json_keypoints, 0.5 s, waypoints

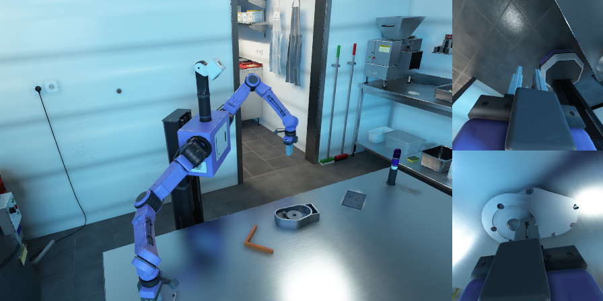R 118 -777 26, 1 0 -100, -16 99 0, 8. L 449 370 102, 1 0 -100, -26 -97 -1, 25. Base. Camera 607 -1397 964, -28 86 -43, 96 29 -5
{"right": {"points": [116.1, -777.7, 146.1, 119.7, -791.0, 26.1, 115.3, -763.8, 26.1]}, "left": {"points": [448.3, 369.8, 222.0, 443.3, 348.7, 101.9, 454.8, 391.9, 102.2]}, "base": [0.0, 0.0, 0.000]}

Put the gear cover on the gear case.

{"right": {"points": [145.8, -741.2, 187.1, 150.0, -750.3, 67.1, 144.3, -731.1, 67.1]}, "left": {"points": [448.1, 370.6, 221.8, 443.2, 349.5, 101.7, 454.6, 392.6, 102.0]}}
